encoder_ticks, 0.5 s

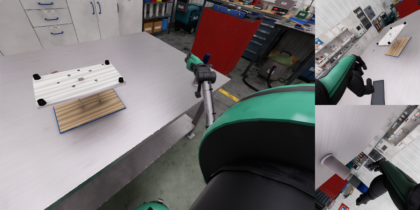R joints 11 18 43 103 5 -36 -86, 454 -698 156, 16 -98 -10, 97 18 -16, 96, tips 15 -12 123, 21 105 125, 4 106 126, -13 107 122, -28 105 102. L joints 17 41 24 131 74 -85 -10, 453 273 253, 28 -20 -94, -77 54 -34, 17, tips 17 -24 106, 17 -70 108, 7 -43 74, -10 -40 66, -21 -39 60. Torso joints 207. Base. Head -42 39. Camera 136 -57 495, 46 -52 -72, -66 -74 11
2174,2249,2535,3221,2105,1639,1066,96,15,-12,123,21,105,125,4,106,126,-13,107,122,-28,105,102,2240,2520,2326,3537,2894,1078,1931,17,17,-24,106,17,-70,108,7,-43,74,-10,-40,66,-21,-39,60,207,0,0,2048,1569,2492

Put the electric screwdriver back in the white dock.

2195,2251,2523,3301,2080,1549,1082,96,15,-12,123,21,105,125,4,106,126,-13,107,122,-28,104,102,2239,2520,2326,3537,2894,1079,1931,17,17,-24,106,17,-70,108,7,-43,73,-10,-40,66,-21,-40,59,207,0,0,2048,1569,2492
